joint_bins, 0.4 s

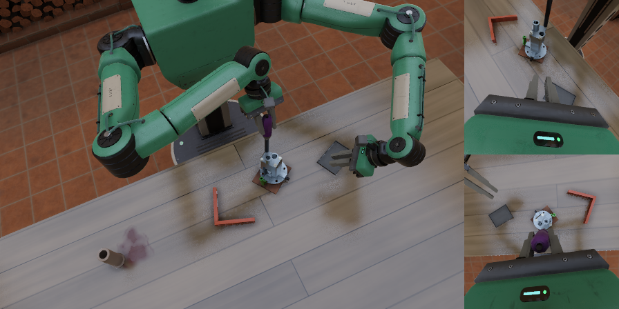R joints 102 11 -84 117 -96 95 -80, 448 59 261, 34 3 -94, 10 -100 0, 28. L joints 92 45 -101 80 138 -90 -102, 584 218 158, -48 -52 -70, -73 69 0, 15. Torso joints 556. Camera 897 -158 1062, -45 10 -88, 39 92 -9

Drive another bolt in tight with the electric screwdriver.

127 128 127 128 127 127 128 0 128 128 128 128 128 128 128 34 128
